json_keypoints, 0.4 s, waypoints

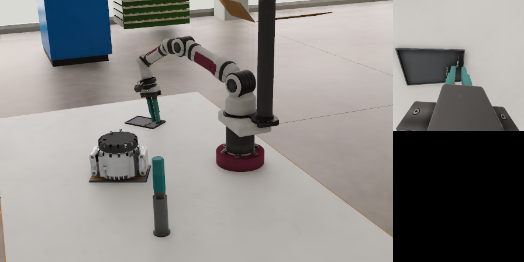R 165 -480 789, -11 16 -98, -59 79 19, 13. Camera 748 1583 1561, -32 -87 -36, -93 36 -2
{"arm": {"points": [177.5, -499.0, 906.5, 174.5, -493.5, 785.5, 155.0, -467.4, 791.7]}}

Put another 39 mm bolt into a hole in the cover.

{"arm": {"points": [177.3, -498.7, 893.8, 174.5, -493.4, 772.8, 155.3, -467.1, 779.0]}}
